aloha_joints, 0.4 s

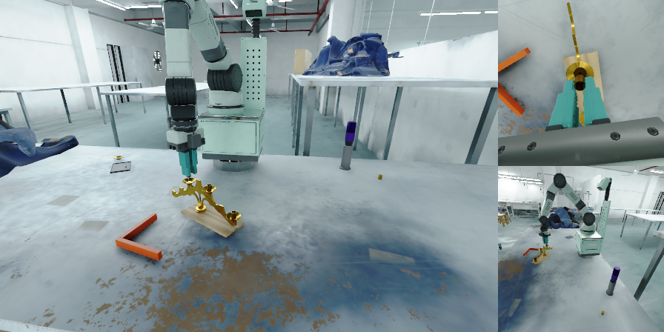R joints 13 39 14 120 -22 23 -42, 411 -44 133, 0 0 -100, -86 50 0, 14. Camera 1032 231 401, -92 -14 -36, -15 99 0
[0.232, 0.687, 0.243, 2.090, -0.391, 0.408, -0.728, 0.15]

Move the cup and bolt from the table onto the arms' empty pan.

[0.226, 0.697, 0.235, 2.089, -0.397, 0.397, -0.723, 0.12]
